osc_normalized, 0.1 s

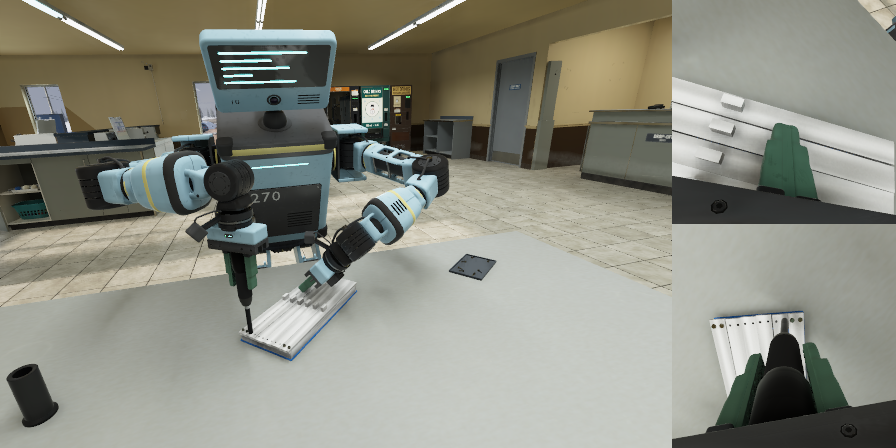R 544 -130 155, 0 -2 -100, -58 -81 1, 33. L 406 12 41, -45 -55 -70, -77 64 -1, 0. Base. Camera 1173 -84 474, -92 23 -32, 25 97 -4

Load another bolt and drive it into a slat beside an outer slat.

[0.000, 0.000, 0.000, 0.000, 0.000, 0.000, 1.00, 0.000, 0.000, 0.000, 0.000, 0.000, 0.000, 1.00, 0.000, 0.000, 0.000]
